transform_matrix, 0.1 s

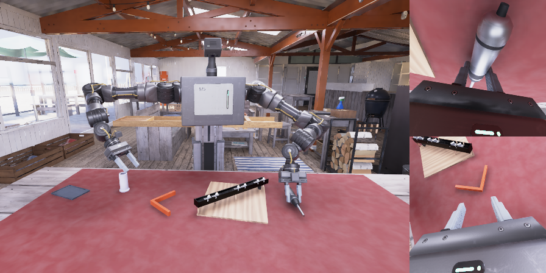R 386 -409 156, 35 62 -71, 87 -50 0, 59. L 525 295 25, 46 -8 -88, 18 98 0, 35. Base. Camera 1359 -188 527, -96 11 -24, 11 99 0
right matrix: 0.352 0.869 0.349 0.386 0.611 -0.495 0.617 -0.409 0.709 -0.004 -0.705 0.156; gripper: 0.059
left matrix: -0.870 0.181 0.459 0.525 0.162 0.983 -0.081 0.295 -0.466 0.004 -0.885 0.025; gripper: 0.035
base: 0.000 0.000 0.000

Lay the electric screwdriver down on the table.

right matrix: 0.351 0.869 0.349 0.386 0.611 -0.495 0.617 -0.409 0.709 -0.003 -0.705 0.156
left matrix: -0.869 0.177 0.461 0.523 0.157 0.984 -0.082 0.295 -0.469 0.001 -0.883 0.022; gripper: 0.000
